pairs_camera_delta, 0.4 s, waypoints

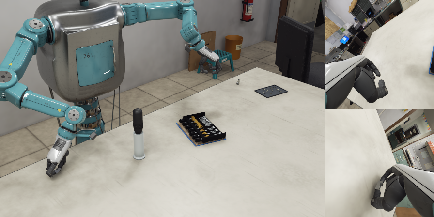R -391 230 1285, -27 79 56, -37 45 -81, 13, tips 17 28 106, 18 67 107, 7 45 63. L 224 -162 1676, 0 88 48, -99 -7 12, 7, tips 18 -32 106, 18 -63 108, 7 -44 74. Base. Camera 823, 0 -88 -48

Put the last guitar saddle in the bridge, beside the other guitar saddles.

R: position x=-1 y=+1 z=+2 rotation rx=+9.3 ry=-11.6 rz=+20.6 grip=-13 thumb thumb_x=+0 thumb_y=+6 thumb_z=-2 index index_x=+1 index_y=-7 index_z=-2 middle middle_x=+0 middle_y=+0 middle_z=+0 | L: position x=-1 y=-1 z=+0 rotation rx=-0.1 ry=-0.1 rz=+0.0 grip=-1 thumb thumb_x=+0 thumb_y=+1 thumb_z=+1 index index_x=+0 index_y=+0 index_z=+0 middle middle_x=+0 middle_y=+0 middle_z=+0 | base forward=+0 left=+0 turn_left=+0.0
